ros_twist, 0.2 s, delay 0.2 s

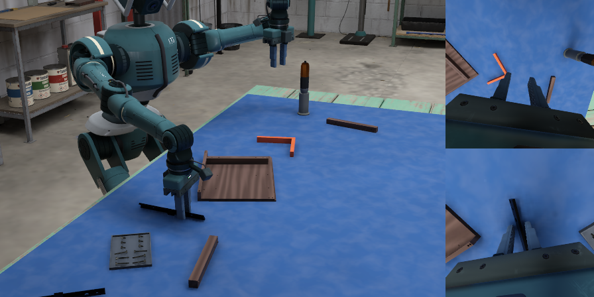R 642 -327 16, -1 5 -100, 39 -92 -5, 23. L 375 328 256, 0 0 -100, -1 100 0, 36. Base. Camera 1747 -1204 747, -68 63 -37, 68 73 -1

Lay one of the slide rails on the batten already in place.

right_twist: {linear: {x: 0.000, y: 0.000, z: 0.000}, angular: {x: 0.00, y: 0.00, z: 0.00}}
right_gripper: {position: 0.000}
left_twist: {linear: {x: 0.000, y: 0.000, z: 0.000}, angular: {x: 0.00, y: 0.00, z: 0.00}}
left_gripper: {position: 0.036}
cmd_vel: {linear: {x: 0.000, y: 0.000}, angular: {z: 0.00}}
